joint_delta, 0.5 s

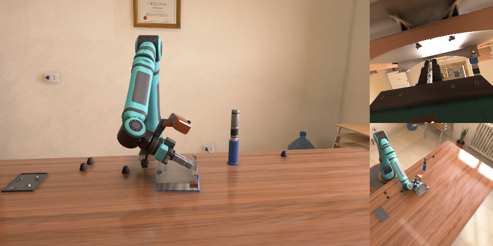R joints 37 6 121 65 74 -123, 632 -189 61, 51 71 -49, -81 59 1, 6. Base. Camera 1427 -802 418, -78 58 -21, 59 80 2

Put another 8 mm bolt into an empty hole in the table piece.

R500504502501498495494 B500500500
